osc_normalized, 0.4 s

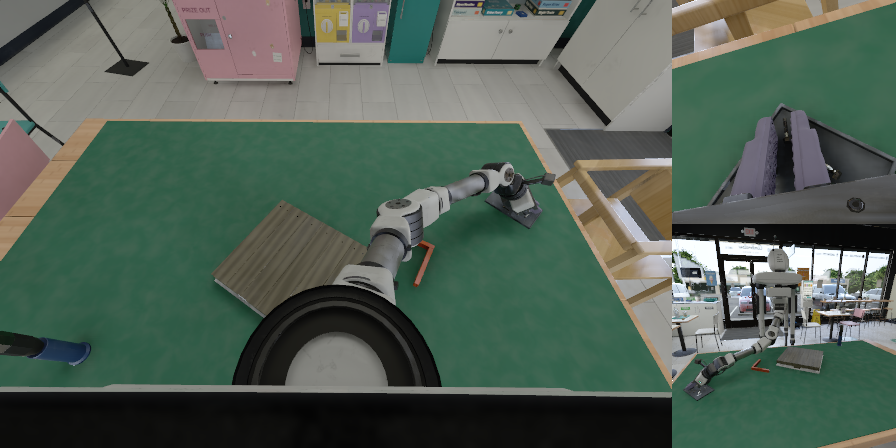R 718 -612 21, -6 -82 -57, -100 7 0, 13. Base. Camera 239 0 673, 53 0 -85, 1 -100 0

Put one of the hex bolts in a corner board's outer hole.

[0.000, 0.001, -0.021, 0.000, 0.000, 0.000, 0.77, 0.000, 0.000, 0.000]
